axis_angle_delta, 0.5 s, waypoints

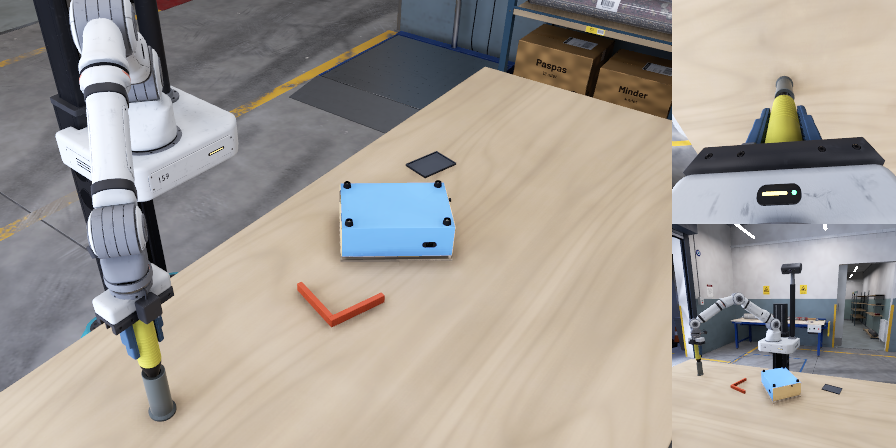R 588 -391 174, 0 0 -100, -5 100 0, 37. Base. Camera 1318 -759 978, -53 60 -60, 75 66 0

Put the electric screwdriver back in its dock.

position: 0.0 0.2 -0.6; rotation: -0.26 0.92 -0.28 0.1; gripper: 5.6
base: 0.0 0.0 0.0
